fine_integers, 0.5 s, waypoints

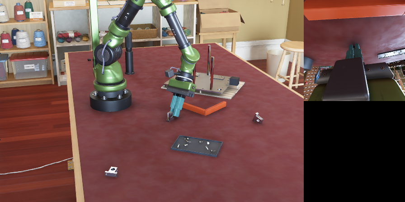R 214 -196 20, -36 -32 -88, 66 -75 0, 6. Camera -162 -1522 617, 20 91 -37, 98 -22 -1
21430,-19578,1980,26968,10199,-6918,632

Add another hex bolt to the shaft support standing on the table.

21481,-19640,1844,27067,10013,-6930,2032
